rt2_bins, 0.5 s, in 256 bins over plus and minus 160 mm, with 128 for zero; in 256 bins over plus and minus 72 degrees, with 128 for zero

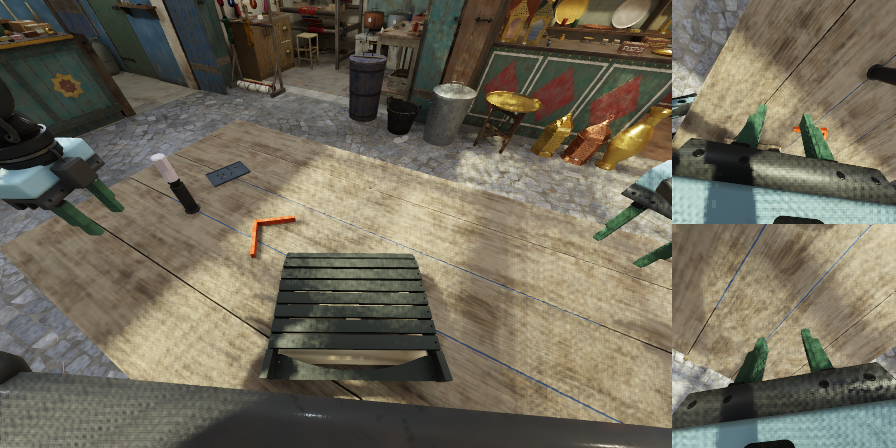R 433 -439 257, 0 0 -100, 87 49 0, 46. L 434 438 256, 0 0 -100, 100 6 0, 46. Base. Head 4 49. Camera 192 6 548, 66 5 -75, 7 -100 0

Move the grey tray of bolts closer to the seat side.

0 128 128 128 128 128 128 149 128 128 128 128 128 128 149 157 192 128 128 128
